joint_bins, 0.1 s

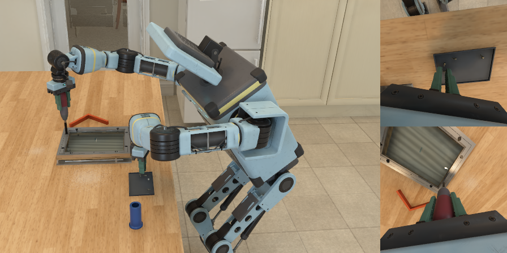R joints 129 41 -85 58 -90 101 -104, 642 -392 187, 0 0 -100, 86 50 0, 34. L joints 127 7 -106 106 -89 74 -117, 399 -33 34, 0 0 -100, 57 82 0, 10. Torso joints 331. Base. Camera 808 1388 1043, -35 -81 -48, -93 38 4

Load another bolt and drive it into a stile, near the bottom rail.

128 128 128 128 128 128 128 57 128 128 128 128 128 128 128 23 128 128 128 128
